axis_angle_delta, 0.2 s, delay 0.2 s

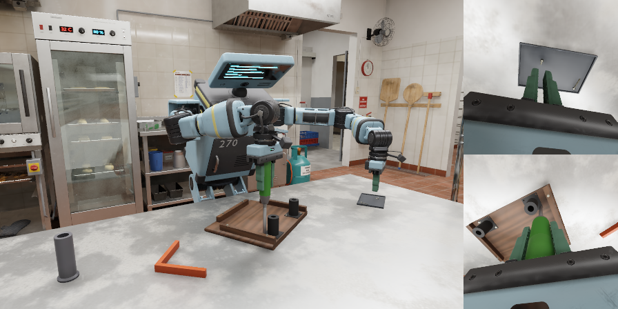R 643 -203 175, 1 0 -100, 32 -95 0, 33. L 567 401 50, 0 0 -100, 47 -88 0, 10. Base. Camera 1323 -665 421, -87 45 -19, 46 89 -1

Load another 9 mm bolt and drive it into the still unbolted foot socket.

right position: 0.1 -0.2 -0.1; rotation: 0.77 0.64 -0.04 0.3; gripper: 2.4
left position: 0.0 0.0 0.0
base: 0.0 0.0 0.0
